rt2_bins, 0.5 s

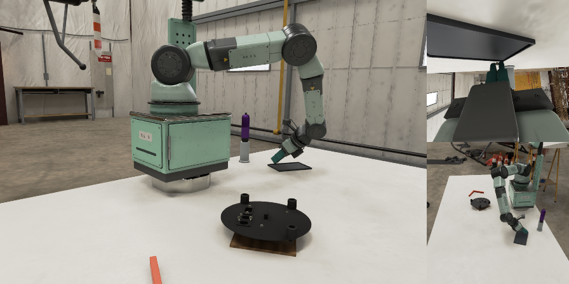R 57 425 793, -73 -1 -68, 11 -99 -10, 6. Camera 806 -572 1091, -74 65 -19, 66 75 2

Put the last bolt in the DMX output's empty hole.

0 126 129 128 116 114 57 255
